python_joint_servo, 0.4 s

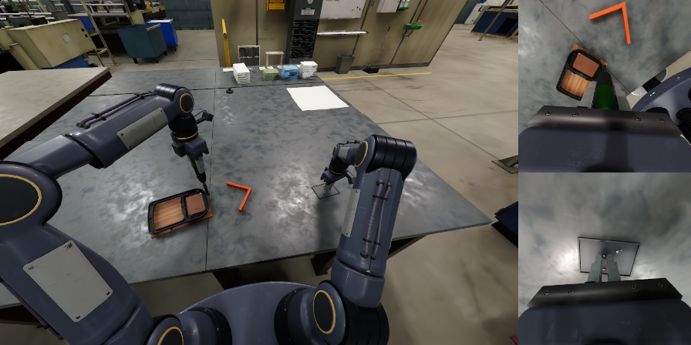R joints 11 44 -22 75 -4 54 -44, 524 -430 24, 1 0 -100, -34 94 0, 9. L joints -3 31 30 73 -32 92 -16, 495 124 282, -1 0 -100, -76 -66 0, 30. Torso joints 431. Base. Head -9 46. Camera 53 -13 685, 68 -11 -72, -16 -99 0
right.servo_j([0.194, 0.773, -0.379, 1.312, -0.064, 0.936, -0.764])
right.gripper.move(0.009)
left.servo_j([-0.047, 0.533, 0.528, 1.268, -0.560, 1.600, -0.279])
left.gripper.move(0.030)
torso.move(0.431)
base.move(0.000, 0.000, 0.000)
head.move(-0.159, 0.803)

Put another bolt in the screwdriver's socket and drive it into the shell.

right.servo_j([0.206, 0.788, -0.348, 1.283, -0.087, 0.952, -0.856])
right.gripper.move(0.010)
left.servo_j([-0.048, 0.532, 0.528, 1.266, -0.560, 1.601, -0.279])
left.gripper.move(0.000)
